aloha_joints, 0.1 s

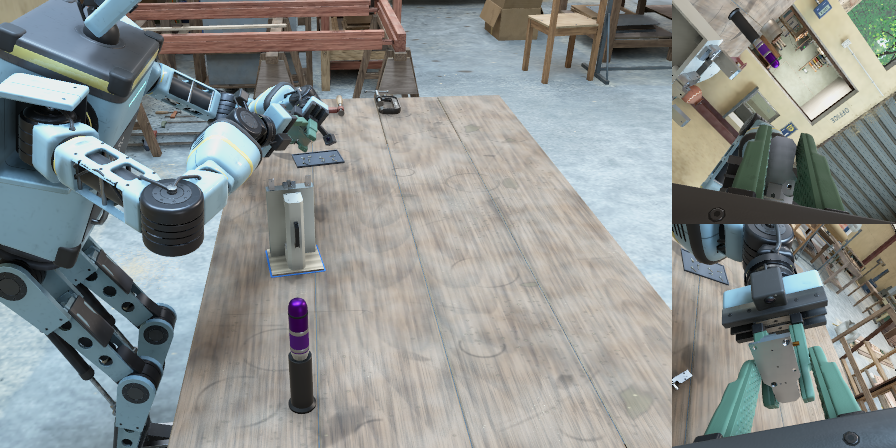R joints 102 45 -81 128 -142 34 -11, 492 -2 296, 51 80 -32, 59 -6 80, 42. L joints 72 29 -45 96 -61 51 67, 518 -6 272, 0 -100 -8, 59 -6 80, 22. Torso joints 420. Base. Camera 533 -1383 831, 3 87 -49, 100 -4 -1
[1.255, 0.500, -0.785, 1.675, -1.072, 0.883, 1.174, 0.20, 1.774, 0.784, -1.407, 2.227, -2.481, 0.589, -0.195, 0.38, 0.420, 0.000, 0.000, 0.000]

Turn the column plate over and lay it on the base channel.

[1.256, 0.500, -0.784, 1.675, -1.071, 0.883, 1.173, 0.00, 1.769, 0.785, -1.405, 2.230, -2.487, 0.590, -0.192, 0.41, 0.420, 0.000, 0.000, 0.000]
